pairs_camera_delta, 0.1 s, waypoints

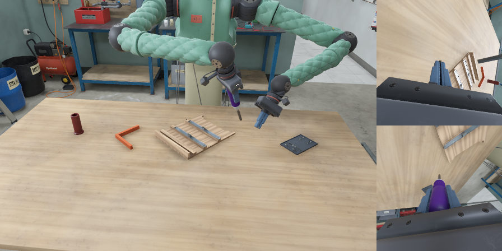R 175 -112 1083, 31 58 76, -44 -62 65, 33. L 312 -1 1249, -49 87 -2, -84 -48 -24, 2. Base. Camera 760, 0 -85 -53

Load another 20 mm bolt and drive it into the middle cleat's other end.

R: position x=+6 y=-2 z=+4 rotation rx=+0.4 ry=+1.1 rz=-1.3 grip=-33 | L: position x=-35 y=-6 z=-7 rotation rx=-21.6 ry=+25.0 rz=+1.9 grip=-2 | base forward=+0 left=-1 turn_left=+0.0
